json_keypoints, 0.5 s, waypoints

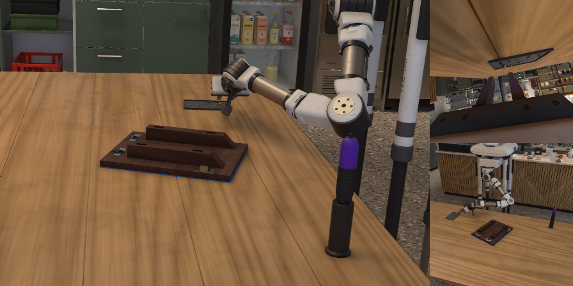R 539 -207 51, -1 -86 -51, 100 -1 0, 30. Base. Camera 887 1872 591, -14 -94 -31, -99 14 5
{"arm": {"points": [540.3, -103.7, 112.5, 514.0, -206.4, 51.0, 564.1, -207.0, 51.0]}, "base": [0.0, 0.0, 0.000]}

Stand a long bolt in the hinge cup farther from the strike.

{"arm": {"points": [539.6, -102.5, 109.2, 514.2, -205.4, 47.6, 564.2, -205.6, 47.6]}, "base": [0.0, 0.2, 0.000]}
